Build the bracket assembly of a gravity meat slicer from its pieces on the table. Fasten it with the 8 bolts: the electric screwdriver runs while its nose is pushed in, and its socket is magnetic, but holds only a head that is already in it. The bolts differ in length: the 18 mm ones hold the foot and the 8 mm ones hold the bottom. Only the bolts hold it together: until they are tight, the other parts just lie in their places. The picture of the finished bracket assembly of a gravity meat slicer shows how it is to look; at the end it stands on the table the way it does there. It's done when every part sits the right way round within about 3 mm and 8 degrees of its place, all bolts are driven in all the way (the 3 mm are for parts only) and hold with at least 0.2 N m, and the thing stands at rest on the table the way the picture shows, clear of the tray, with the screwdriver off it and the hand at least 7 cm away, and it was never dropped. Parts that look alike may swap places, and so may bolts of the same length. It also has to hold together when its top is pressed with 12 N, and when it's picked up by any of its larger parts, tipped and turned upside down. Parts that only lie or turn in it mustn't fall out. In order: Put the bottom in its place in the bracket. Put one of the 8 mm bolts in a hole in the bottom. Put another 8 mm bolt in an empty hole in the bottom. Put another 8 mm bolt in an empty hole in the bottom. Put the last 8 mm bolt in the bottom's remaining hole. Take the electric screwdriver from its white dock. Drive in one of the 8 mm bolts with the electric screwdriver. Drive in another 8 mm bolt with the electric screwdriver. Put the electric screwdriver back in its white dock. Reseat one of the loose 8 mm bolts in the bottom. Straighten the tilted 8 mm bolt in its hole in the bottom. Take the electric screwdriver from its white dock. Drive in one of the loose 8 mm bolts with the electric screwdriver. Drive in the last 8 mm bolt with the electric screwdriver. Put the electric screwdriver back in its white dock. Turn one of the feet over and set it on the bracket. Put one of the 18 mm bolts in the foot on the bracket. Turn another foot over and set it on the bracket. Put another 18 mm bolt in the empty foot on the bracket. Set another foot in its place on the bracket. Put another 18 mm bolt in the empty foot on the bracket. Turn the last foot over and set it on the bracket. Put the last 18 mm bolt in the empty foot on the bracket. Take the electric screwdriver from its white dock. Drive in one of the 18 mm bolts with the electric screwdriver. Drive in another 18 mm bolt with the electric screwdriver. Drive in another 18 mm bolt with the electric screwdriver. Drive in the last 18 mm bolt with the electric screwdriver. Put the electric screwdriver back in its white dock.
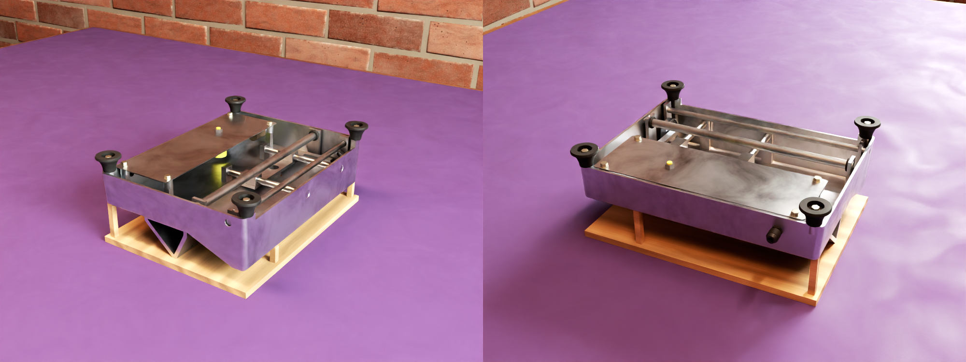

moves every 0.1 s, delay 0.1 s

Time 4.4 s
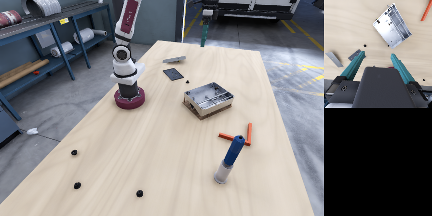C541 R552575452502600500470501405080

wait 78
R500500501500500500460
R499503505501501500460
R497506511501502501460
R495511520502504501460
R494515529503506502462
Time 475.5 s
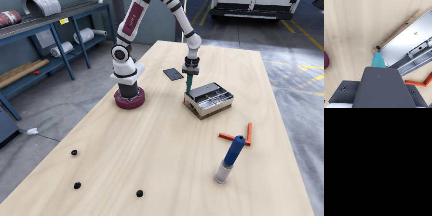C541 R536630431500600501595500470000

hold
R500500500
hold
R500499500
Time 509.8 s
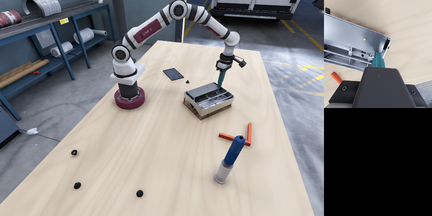C541 R580630439499600500574501568000

hold
hold
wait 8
R500500500
hold
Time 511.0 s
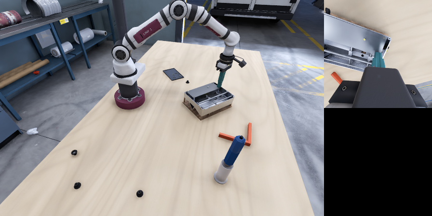C541 R580630439499600500574501568000

hold
hold
R500499501
hold
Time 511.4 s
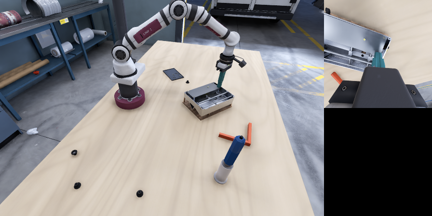C541 R580630439499600500574501568000

hold
R500498500
R500495500
R500491499
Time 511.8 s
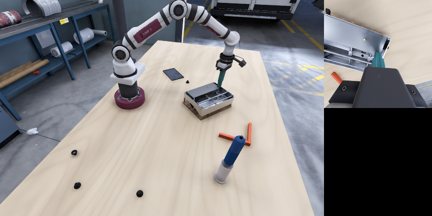C541 R580630439499600500574501568000

R500488499
R500488500
R500490501
R500493500
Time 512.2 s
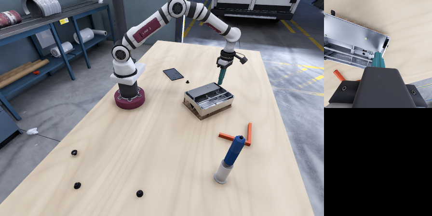C541 R580625439499600500574501568000

R500496500
R500498500
hold
hold
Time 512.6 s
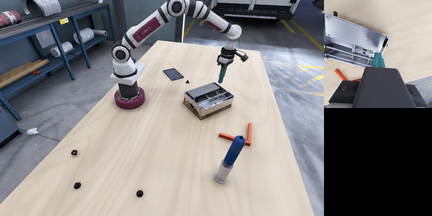C541 R580623439499600500574501568000

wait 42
R500499500500500500540
R500493498500501500540
R499489495500503499540
R497489490501507499540
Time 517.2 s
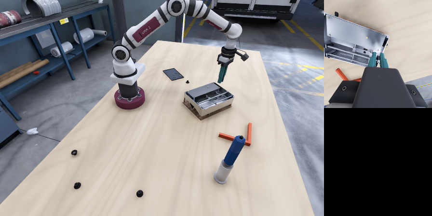C541 R580621438500600500575500566025

R495492484502512499537
R493493478502516498500
R492493475502518498500
R491492475503520498500
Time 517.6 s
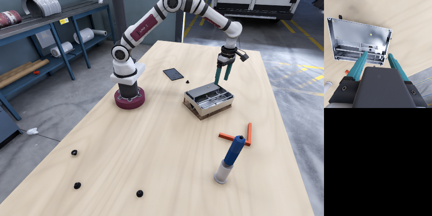C541 R578618431503600503585496552062

R491491475503520498500
R491490474502520498500
R492490472502519498500
R491490473503519498500
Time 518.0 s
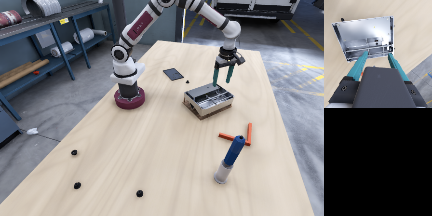C541 R574614421507600506596491525062

R491490474503519499500
R492489473502520498500
R492490473502520498500
R492490474502520498500
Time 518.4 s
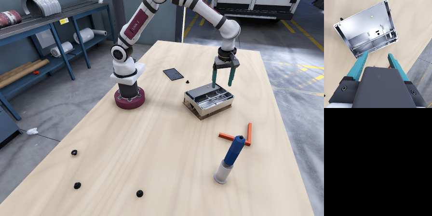C541 R571610409513599507599487496062

R492490474502519498500
R493491474502519498500
R492491474503520498500
R491491473503520499500
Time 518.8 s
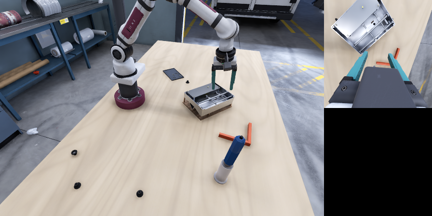C541 R567605397519598507592485464062

R491490473502519499500
R492490473502519498500
R493490473502520498500
R493489474502520498500
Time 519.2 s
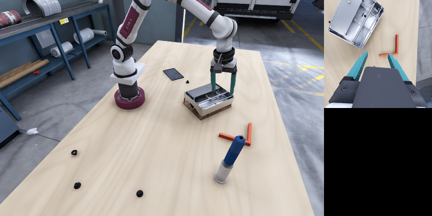C541 R564602387523597505580484442062

R493489474502520498500
R492490474502519498500
R491491473503519498500
R492490472503520498500
